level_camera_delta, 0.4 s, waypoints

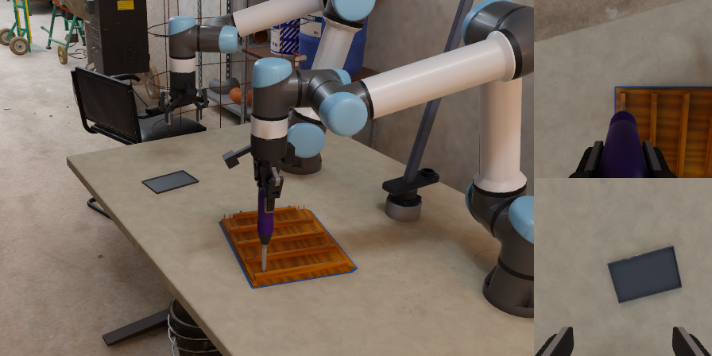R -228 587 1644, 0 100 0, -92 0 -40, 84. L 21 567 1106, 0 100 1, -32 0 95, 36. Camera 1547, 2 43 90, 100 -4 0

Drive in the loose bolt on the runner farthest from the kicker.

R500500500 L501500499500500500490
